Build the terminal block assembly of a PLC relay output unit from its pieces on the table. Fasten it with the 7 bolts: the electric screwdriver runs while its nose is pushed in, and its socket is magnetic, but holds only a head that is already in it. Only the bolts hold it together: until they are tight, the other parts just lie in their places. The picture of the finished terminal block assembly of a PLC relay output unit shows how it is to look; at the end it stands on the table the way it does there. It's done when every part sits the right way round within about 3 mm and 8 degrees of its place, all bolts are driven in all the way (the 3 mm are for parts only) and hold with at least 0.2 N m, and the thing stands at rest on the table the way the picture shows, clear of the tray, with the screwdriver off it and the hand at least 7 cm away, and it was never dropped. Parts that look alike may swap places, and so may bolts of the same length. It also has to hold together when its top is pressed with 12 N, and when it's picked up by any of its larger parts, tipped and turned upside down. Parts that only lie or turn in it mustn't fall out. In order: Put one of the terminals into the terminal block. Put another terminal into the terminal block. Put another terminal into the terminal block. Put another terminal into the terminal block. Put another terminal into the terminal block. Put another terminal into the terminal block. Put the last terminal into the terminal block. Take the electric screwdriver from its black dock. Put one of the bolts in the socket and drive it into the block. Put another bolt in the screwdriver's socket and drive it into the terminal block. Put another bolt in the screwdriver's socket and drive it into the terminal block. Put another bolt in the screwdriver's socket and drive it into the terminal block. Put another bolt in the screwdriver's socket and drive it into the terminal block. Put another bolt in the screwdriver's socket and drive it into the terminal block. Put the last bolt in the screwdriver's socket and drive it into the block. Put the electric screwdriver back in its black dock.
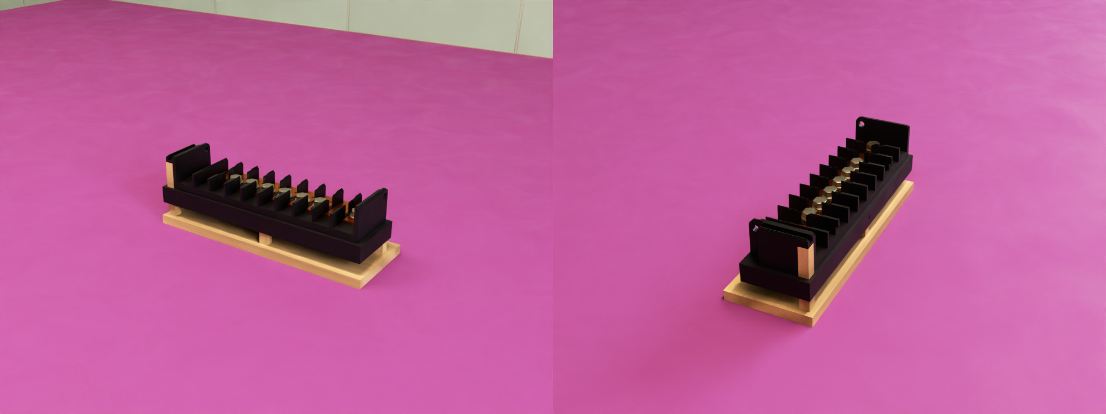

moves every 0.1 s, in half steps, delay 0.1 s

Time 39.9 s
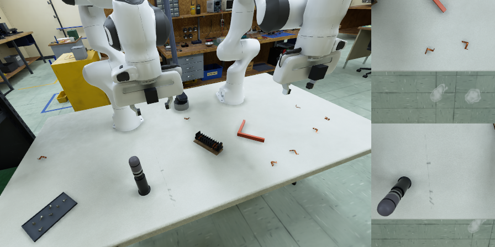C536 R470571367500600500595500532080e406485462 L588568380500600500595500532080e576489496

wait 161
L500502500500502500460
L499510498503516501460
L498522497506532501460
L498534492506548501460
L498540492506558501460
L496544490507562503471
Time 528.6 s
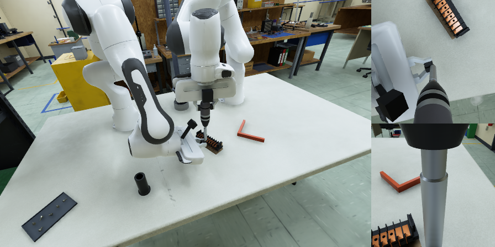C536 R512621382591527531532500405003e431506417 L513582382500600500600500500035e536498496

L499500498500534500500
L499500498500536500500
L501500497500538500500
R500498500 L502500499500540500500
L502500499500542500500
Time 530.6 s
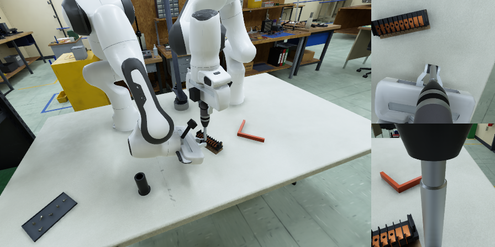C536 R512621382591527531532500405002e431505418 L513582382500600500552500414035e542496493

hold
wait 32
R500502500500500500515
R500502500500500500511
hold
hold
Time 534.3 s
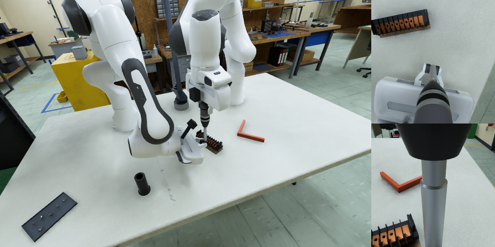C536 R512621382591527531532500405016e431506417 L513582382500600500552500414035e542496493

hold
hold
R496498498
R488494496
R484492493
R484494493
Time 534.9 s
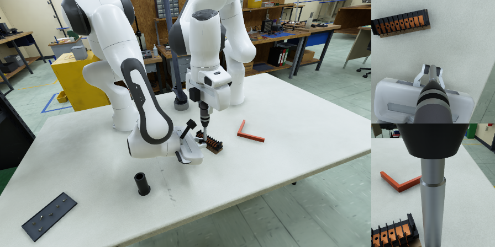C536 R510620381591527530532500405013e430505418 L513582382500600500552500414035e542496493

R487496494 L497502511500490500500
L496510531499476498500
L494518555498460497500
R501500502 L494524574498448497500
R489498502498498501487 L491526585496442498500
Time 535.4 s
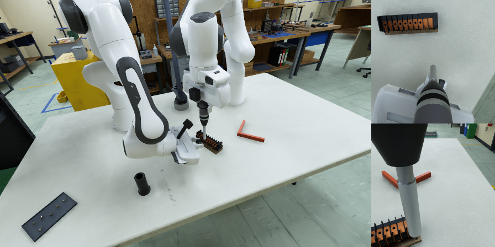C536 R509620380591527531532500405013e429504418 L512585390502600499570498429035e547492500

R473496502499494503500 L491528592499440498500
R475500520498482504500 L490530595501440502500
R499516555495466508500 L492530594503444505500e606486496
R523528582495456508500 L492526582503452505500
R531530592495452508500 L494516563503466505500
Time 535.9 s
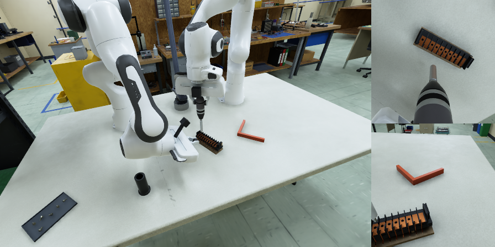C536 R506622388583531545548499412000e430505418 L509594415502600498597498476035e570487502

R528530591494452506500 L498510539504480502500
R527528589494452506500
R522528578496456505500 L499498503
R518528559498466504500
R510532536499480503500
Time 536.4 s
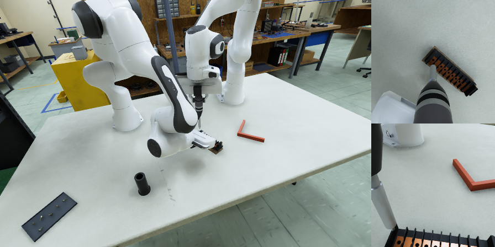C536 R513629410556537574580498440000e439510418 L509596422500600500599500488035e574487503

R505534516
R502528503500498500500
hold
hold
hold
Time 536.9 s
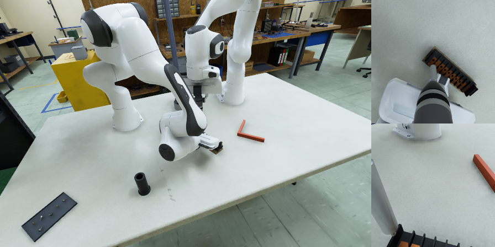C536 R514636414551538577584499445000e442514416 L509596422500600500599500488035e574487503

hold
hold
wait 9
R500504500501500502500 L502502499
R501512497 L503510498500498500500
R501516497 L502514499
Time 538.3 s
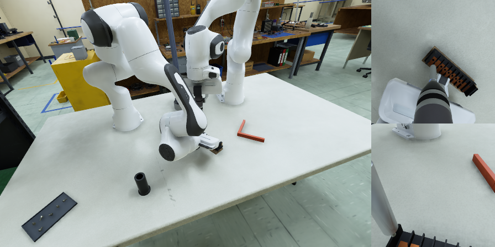C536 R514636413551538577584500445000e442514415 L509597421500600500599500488035e573487503

R500514500 L502514499
R500508500 L500514500
R500508500 L500514500
L500510500
hold
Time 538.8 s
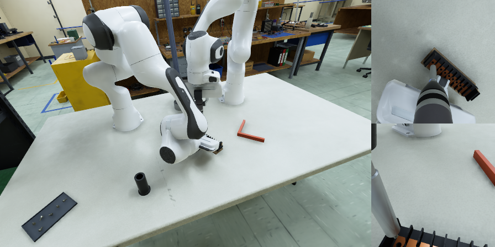C536 R514639413551537578584500445000e443516414 L509601421500600500599500489035e569487502

hold
hold
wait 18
L498504501
L498510501
L498514501
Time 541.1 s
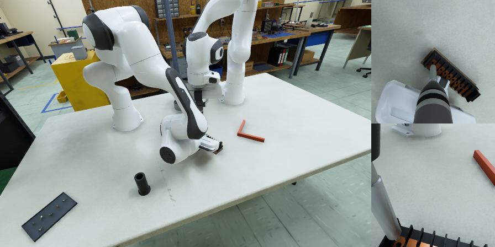C536 R514639413551537578584500445000e443516414 L509602421500600500599500489035e567487503

L499512498
L499508498
L500504500
L500504500
L500504500
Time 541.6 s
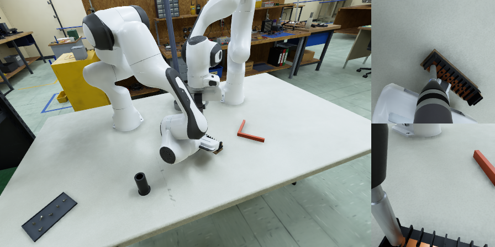C536 R514639413551537578584500445000e443516414 L509604421500600500599500489035e564488503

hold
L499502498
L500502500
hold
hold
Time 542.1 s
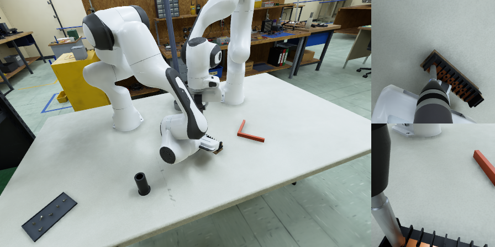C536 R514639413551537578584500445000e443516414 L509605421500600500599500489035e563488503

L498500501
L499500498
hold
hold
hold
hold
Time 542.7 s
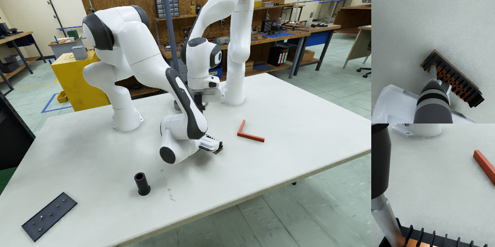C536 R514639413551537578584500445000e443516414 L509605421500600500599500489035e562488503

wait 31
L501500502
hold
L500500500
L500502500
L500504500
L500504500
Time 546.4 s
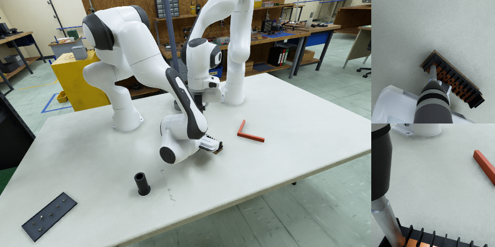C536 R514639413551537578584500445000e443516414 L509606421500600500599500489035e561488503

hold
L500506500
L500508500
hold
L501506502
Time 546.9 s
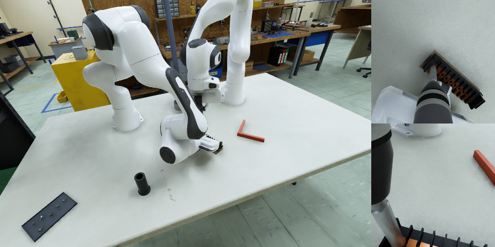C536 R514639413551537578584500445000e443516414 L509607421500600500599500489035e560488503

L501506502
hold
L501506502
hold
hold
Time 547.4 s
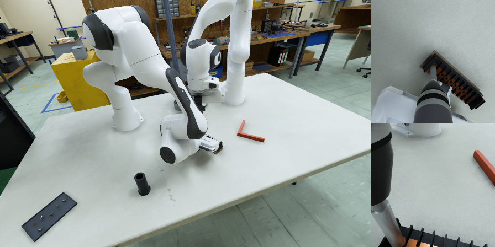C536 R514639413551537578584500445000e443516414 L509607421500600500599500489035e560488503

L500506500
hold
L501506502
L501506502
hold
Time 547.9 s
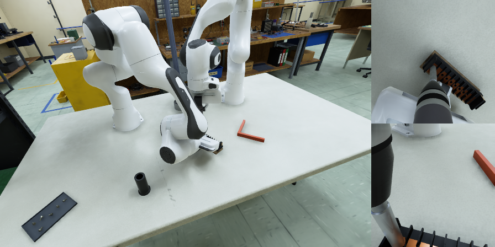C536 R514639413551537578584500445000e443516414 L509607421500600500599500489035e559488503

L501506502
hold
L501506502
hold
hold
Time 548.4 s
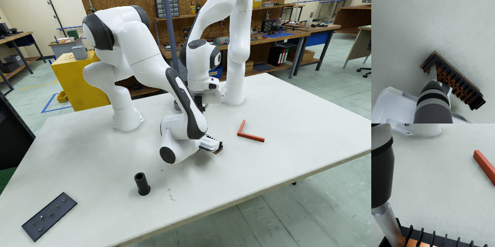C536 R514639413551537578584500445000e443516414 L509607421500600500599500489035e559488503

L501506502
hold
L501506502
hold
L500506500
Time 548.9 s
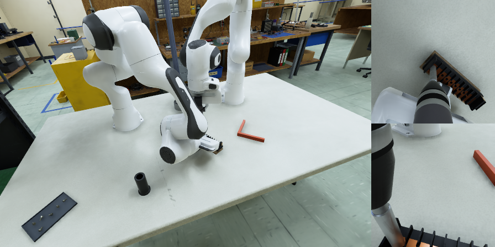C536 R514639413551537578584500445000e443516414 L509608421500600500599500489035e559488503

hold
hold
L501506502
hold
hold
hold
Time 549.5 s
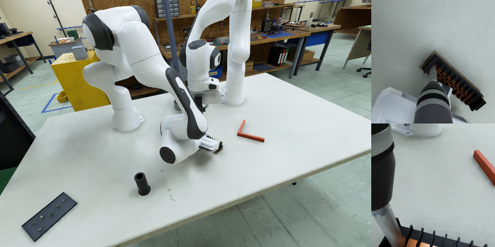C536 R514639413551537578584500445000e443516414 L509608421500600500599500489035e558488503

hold
hold
hold
hold
hold
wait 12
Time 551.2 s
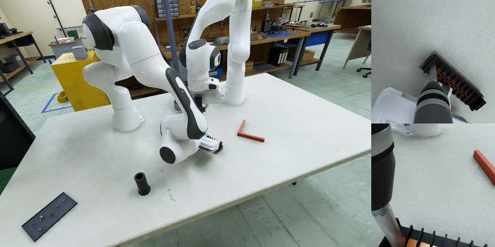C536 R514639413551537578584500445000e443516414 L509608421500600500599500489035e558488503

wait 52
L501502502
L501496502
L501490502
L501486502
L500482500
L500482500
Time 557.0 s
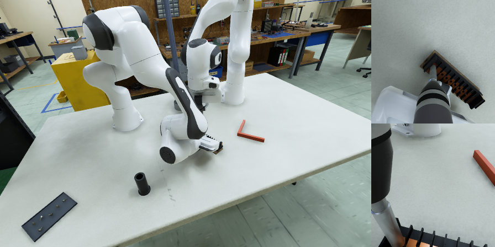C536 R514639413551537578584500445000e443516414 L509605422500600500599500489035e563488503

R500494500 L499482498
R500474500 L499482498
R492454491500500504514 L498482501
R479446478498502508510 L498480501
R461448460497506514500 L500478500
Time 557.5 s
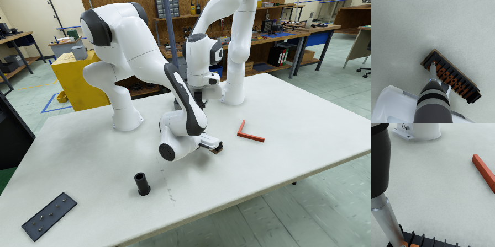C536 R513632412550539577583502445000e439510418 L509601422501600500599499489035e569487502

R447450444496508521500 L501474497
R434452430495508526500 L500474493
R431454430495508526500 L502474487500496500500
R429458431495510526500 L501474483500494500500
R424464430493512528500 L502476477500494500500
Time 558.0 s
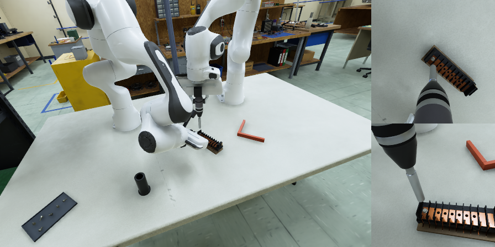C536 R495618394546553571576518437010e429500425 L509594419500600500600500491035e574487502

R421468429493512528500 L503480475500494500500
R419474430492512526500 L502480473500494500500
R419480430492512526500 L501480471500494500500
R418484431492514526500 L502480473500494500500
R414490433492514526500 L502480473498492501500
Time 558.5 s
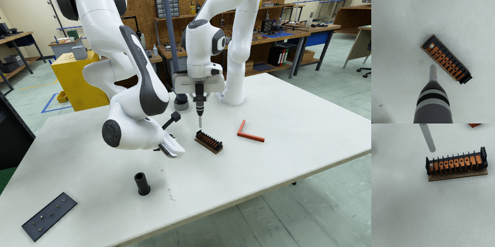C536 R476612378541567562563529428010e421496428 L510590413500600500600500496035e570488502

R411494432492516526500 L502480473498492501500
R411498435491516524500 L502480473499494498500
R411500435491516524500 L502480473499494498500
R409504436490516525500 L502482473500494500500
R408506439489516523500 L502482473500494500500
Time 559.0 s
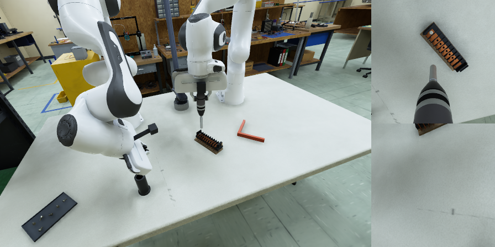C536 R450610359532580550541536416010e416495426 L510584405500600500600500503035e564488502

R406510443490518522500e495504489 L502482473500492500500
R404512444490518522500 L504480472500492500500
R404516447489518521500 L502480473500494500500e473506498
R403518449488518519500 L500480474500494500500
R402520452487520520500 L502482473500492500500
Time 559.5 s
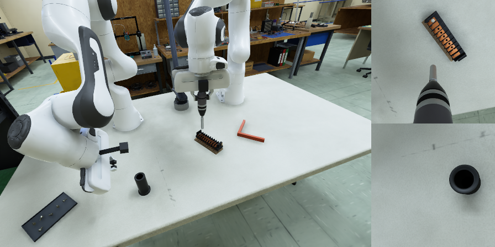C536 R424614345524590537519533408010e414497423 L511580398500600500600500510035e555489502

R402522452487520520500 L502480473500492500500
R402526455488520519500 L504480472499494498500
R401530458488520519500 L503480470497494499500
R402536459487520517500 L502480473500494500500
R403540461486518516500 L503480475500494500500
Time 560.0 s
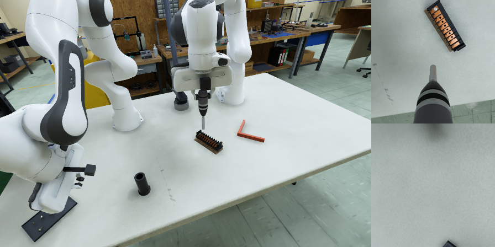C536 R401619334515596525498525403010e412501416 L512575391500600499599500515035e548492501

R404544465486518516500 L502482477500494500500
R403546468486520516500 L502484477500494500500
R405552472485520514500 L502486480500494500500
R406556473487520513500 L501486483
R409558474487518513500 L501488486500496500500
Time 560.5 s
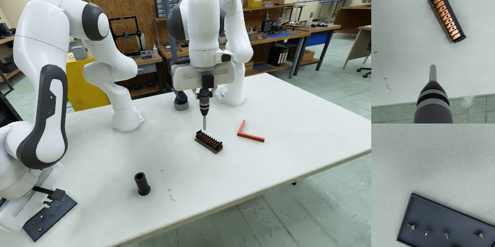C536 R376631325506599511479512403010e409510405 L512571385500600500598500521035e543494498

R414558475486518511500 L502490487
R427552481487514510500 L501492490500498500500
R447540486491510508500 L502494492500498500500
R468526489493506504500 L501494494
R485512495497504502500 L501496497
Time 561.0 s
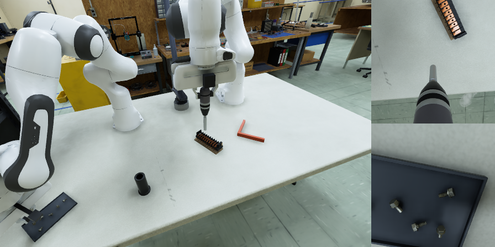C536 R357644320499600501465501406010e405520397 L513569382500600500597500523035e541495497

hold
hold
hold
hold
hold
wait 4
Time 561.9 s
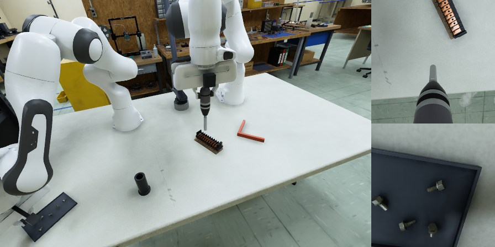C536 R356644320498600501464500407010e405520396 L513569382500600500597500523035e541495497

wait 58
R500500500500500500503
R500506500
R501514502500502500500
R499518503500504500496
R498516501
R500512500
R502508499
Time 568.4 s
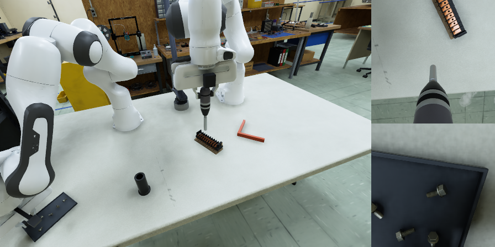C536 R356648320498600501463500407008e405522395 L513569382500600500597500523035e541495497

R500506500
R498506501
Le508498498
R500502500
R500502500500500500492
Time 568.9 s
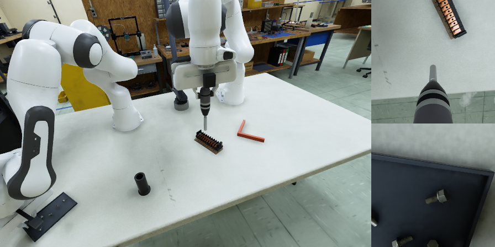C536 R356649320498600501463500407008e405523394 L513569382500600500597500523035e542495497

hold
hold
hold
hold
hold
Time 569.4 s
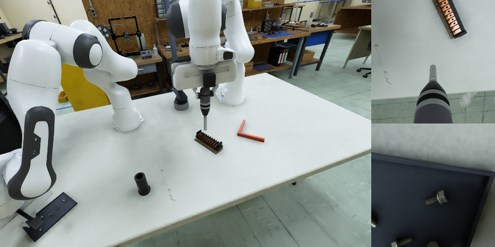C536 R356649320498600501463500407003e405523394 L513569382500600500597500523035e542495497

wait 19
R500496500
R501474502
R507452503499498498500
R526442508501496494500
R549450519504494488500
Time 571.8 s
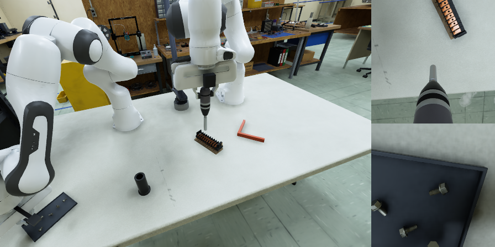C536 R357643321499600500464500407003e405517399 L513569382500600500597500523035e542495497

R574456529507490481500
R590460536507488477500
R600462540508486474500
R601464541508486474500
R602468540508486474500
